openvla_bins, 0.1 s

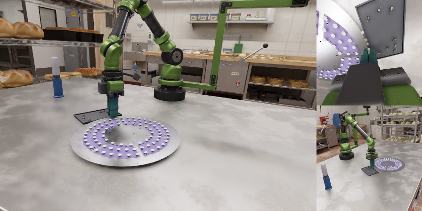R -165 27 683, -5 95 30, -56 -28 78, 6. Camera 263, 5 -95 -30

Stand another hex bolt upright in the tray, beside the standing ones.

127 128 127 128 128 128 17
